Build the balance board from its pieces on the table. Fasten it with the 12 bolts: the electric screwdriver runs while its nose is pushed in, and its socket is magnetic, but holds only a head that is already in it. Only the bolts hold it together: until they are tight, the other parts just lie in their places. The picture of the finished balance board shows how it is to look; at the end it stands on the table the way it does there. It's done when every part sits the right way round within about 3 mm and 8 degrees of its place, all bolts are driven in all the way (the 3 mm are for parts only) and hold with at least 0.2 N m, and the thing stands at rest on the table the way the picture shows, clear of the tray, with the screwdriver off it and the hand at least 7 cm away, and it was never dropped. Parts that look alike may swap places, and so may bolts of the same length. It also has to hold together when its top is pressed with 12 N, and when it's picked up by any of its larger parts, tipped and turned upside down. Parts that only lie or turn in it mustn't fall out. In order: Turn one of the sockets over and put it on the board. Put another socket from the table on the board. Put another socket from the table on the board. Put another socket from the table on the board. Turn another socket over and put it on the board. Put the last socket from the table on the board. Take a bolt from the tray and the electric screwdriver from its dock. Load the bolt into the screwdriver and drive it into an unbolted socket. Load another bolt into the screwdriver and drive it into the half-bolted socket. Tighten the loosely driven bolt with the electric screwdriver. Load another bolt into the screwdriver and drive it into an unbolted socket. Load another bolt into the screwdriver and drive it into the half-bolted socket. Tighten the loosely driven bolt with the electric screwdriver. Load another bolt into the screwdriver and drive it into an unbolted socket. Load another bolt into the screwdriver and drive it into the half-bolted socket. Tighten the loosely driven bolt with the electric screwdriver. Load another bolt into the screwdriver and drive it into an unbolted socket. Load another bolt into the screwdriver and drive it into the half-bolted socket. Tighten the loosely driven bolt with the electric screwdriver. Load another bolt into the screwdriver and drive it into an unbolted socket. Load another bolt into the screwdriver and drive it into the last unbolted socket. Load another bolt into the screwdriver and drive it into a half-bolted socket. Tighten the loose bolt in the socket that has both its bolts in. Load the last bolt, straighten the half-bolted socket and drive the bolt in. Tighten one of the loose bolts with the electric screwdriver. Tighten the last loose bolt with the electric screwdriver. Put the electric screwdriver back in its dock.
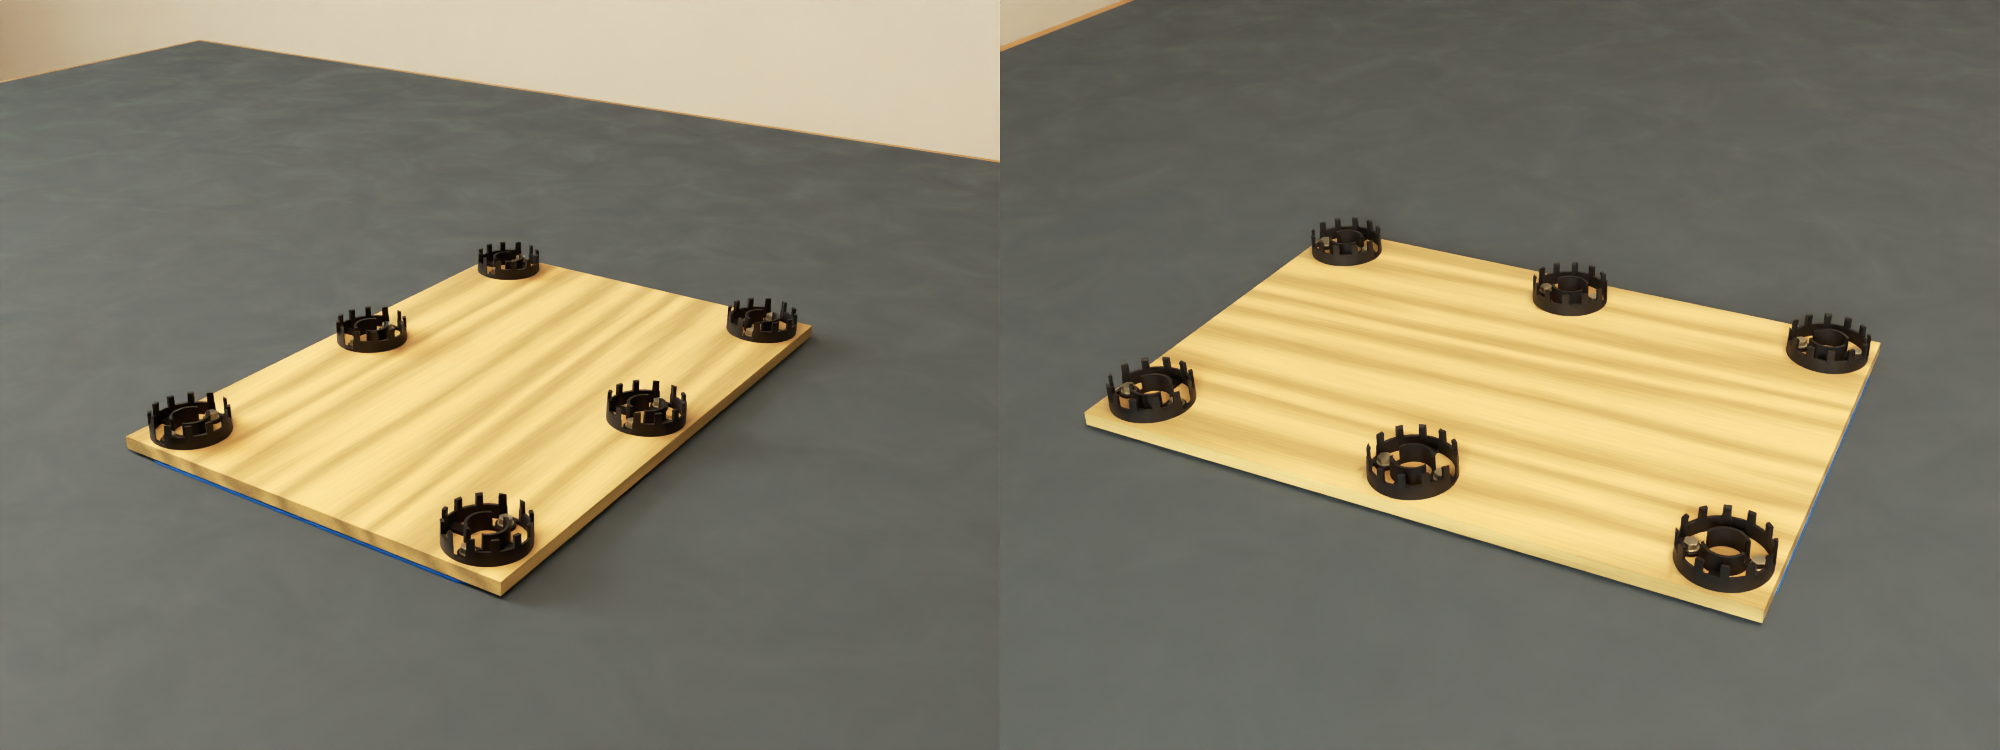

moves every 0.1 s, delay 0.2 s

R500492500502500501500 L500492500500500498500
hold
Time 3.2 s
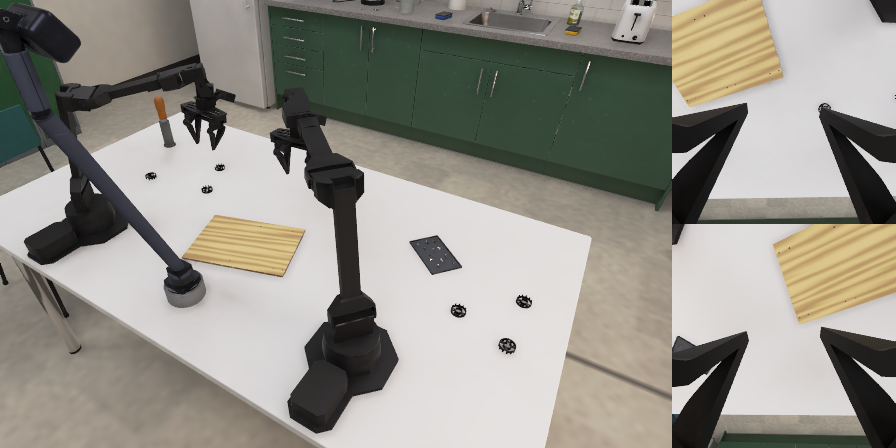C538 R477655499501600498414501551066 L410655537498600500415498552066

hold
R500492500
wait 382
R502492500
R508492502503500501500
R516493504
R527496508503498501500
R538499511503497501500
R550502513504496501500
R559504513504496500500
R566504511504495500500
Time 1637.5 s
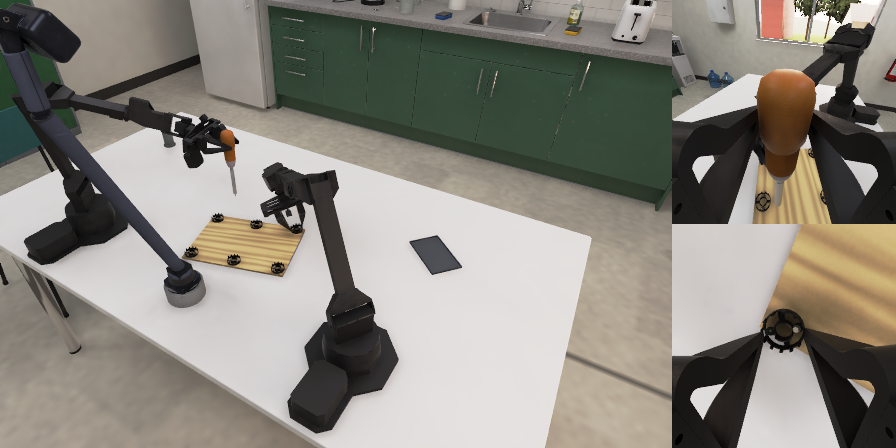C538 R470713516522597510407524471036 L435644511593522470470499405037

R502488504502501504500
R502488504502501504500
R502488504502500504500
R502488504502500504500
R501488504502500504500
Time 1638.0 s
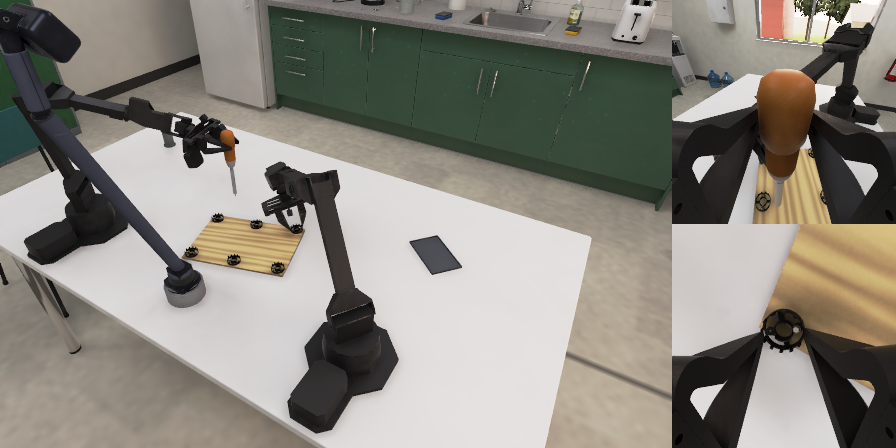C538 R470713517519598509406521472036 L435644511593522470470499405037

R502488504502500504500
R502488503502500504500
hold
R502488503502500503500
hold
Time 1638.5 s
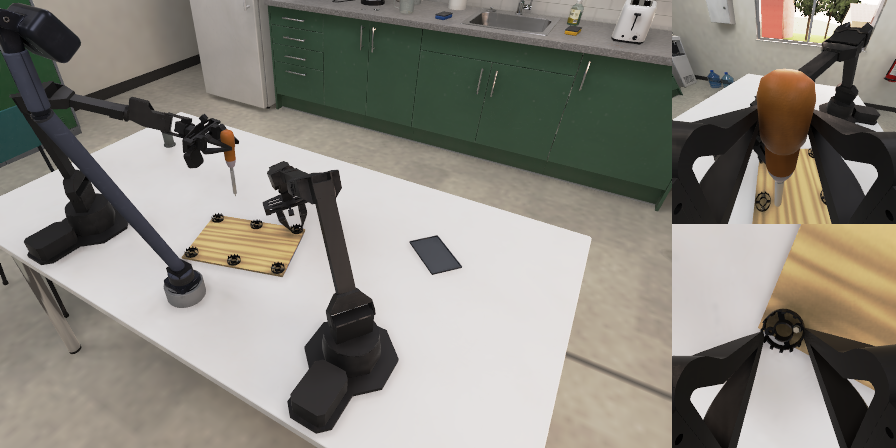C538 R470713517516598508406517471036 L435644511593522470470499405037

hold
hold
hold
hold
hold
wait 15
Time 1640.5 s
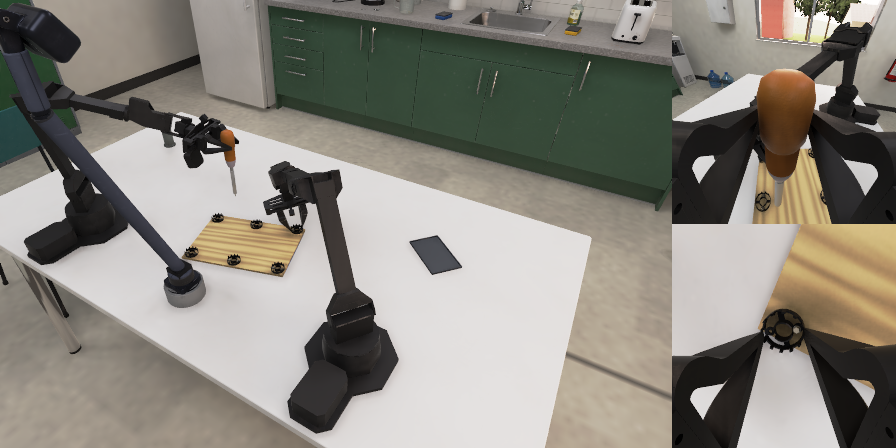C538 R470713516515599508406516471036 L435644511593522470470499405037

hold
hold
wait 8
R502489503
hold
hold
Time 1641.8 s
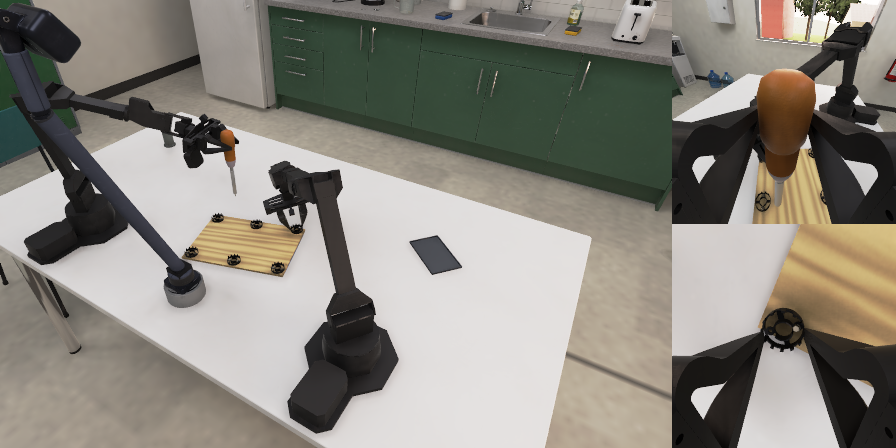C538 R470712517514599508406516471036 L435644511593522470470499405037

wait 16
R502489503502500501514
R502489503502500501506
R502489503502500501505
hold
R502489503502500501461
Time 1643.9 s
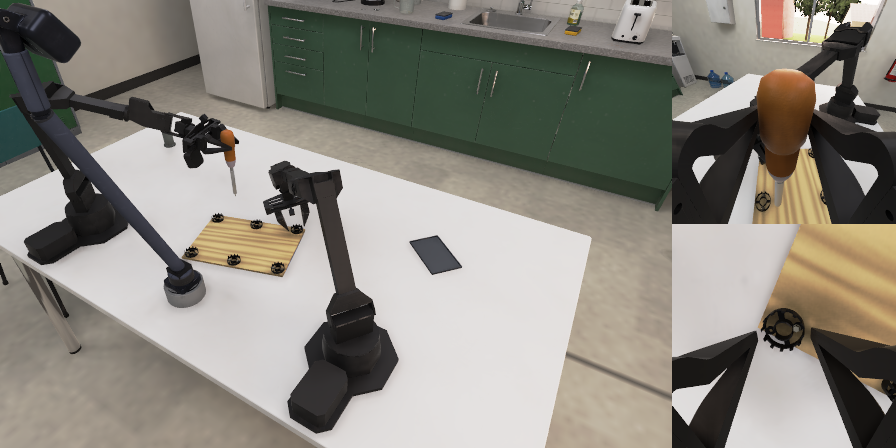C538 R470713517515599508406516471044 L435644511593522470470499405037

R502488504
R502486504503499502471
R501486504502497504500
R503487504502496505490
R503487504501495507490
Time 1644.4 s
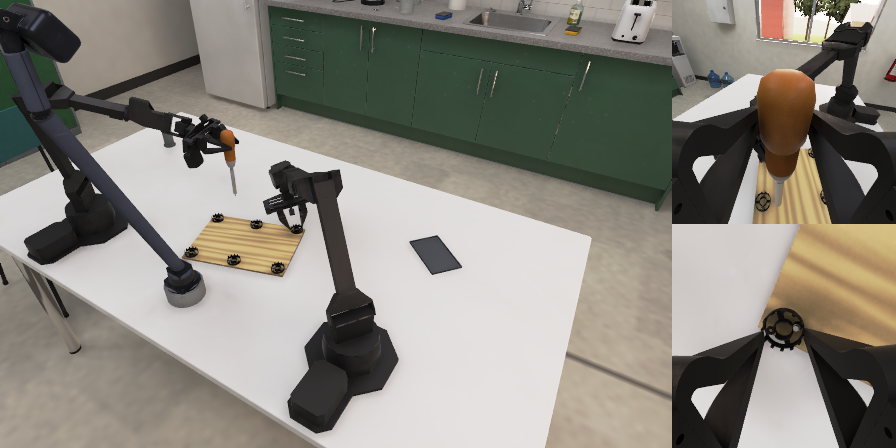C538 R470712517514599508406516470036 L435644511593522470470499405037

R503487503501494508506
R503488503501494509500
R503489502501494508506
R502486504502495508500
R502484505
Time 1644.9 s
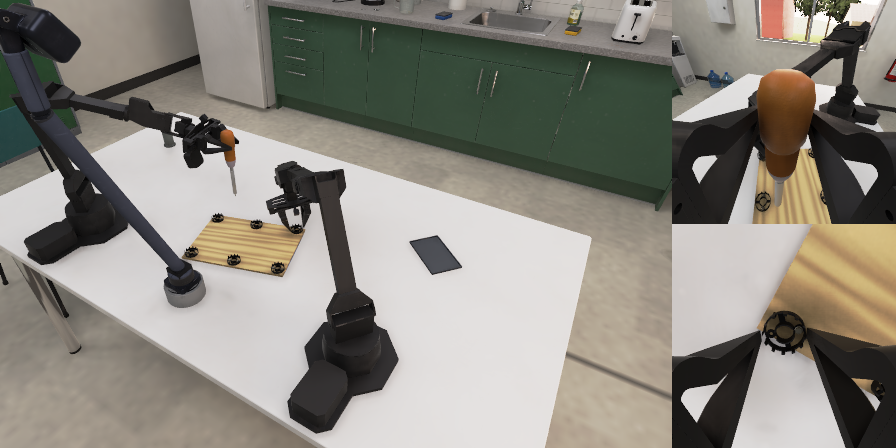C538 R471714516505600506408507461045 L435644511593522470470499405037

R501484505503498505500
hold
hold
hold
hold
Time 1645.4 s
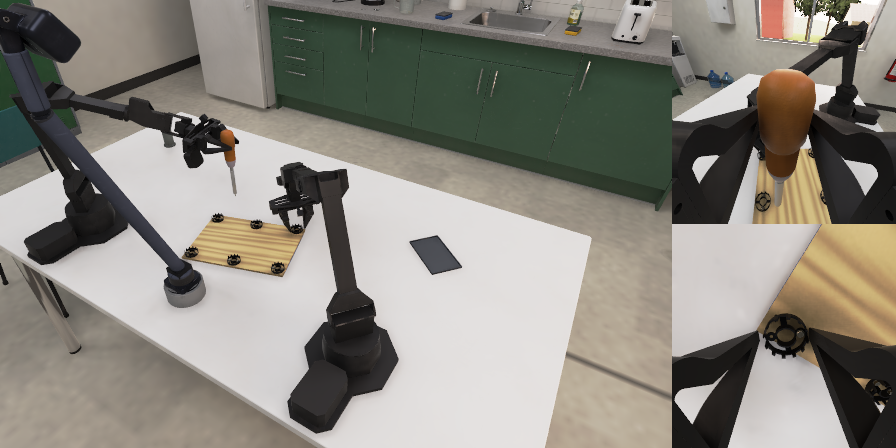C538 R471714516500600505409502458045 L435644511593522470470499405037

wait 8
R500483505
R497484504
R495484504
R495485504
R495485503
hold
hold
hold
R496486503
hold
